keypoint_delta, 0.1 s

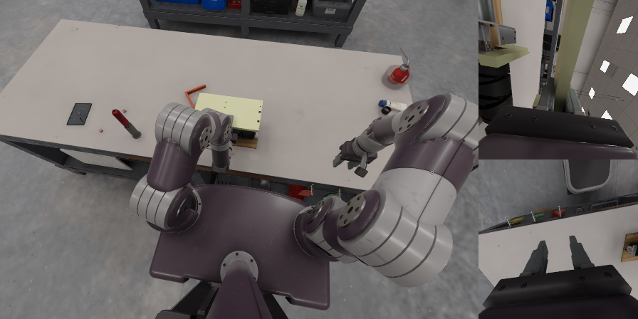R 385 674 273, -1 100 -2, -99 0 16, 44. L -41 752 525, 15 1 99, 1 -100 1, 18. Base. Camera 926, 0 92 40, 100 0 0

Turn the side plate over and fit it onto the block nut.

R500500500500500500500500500 L502515499499513499499476500 B500500500
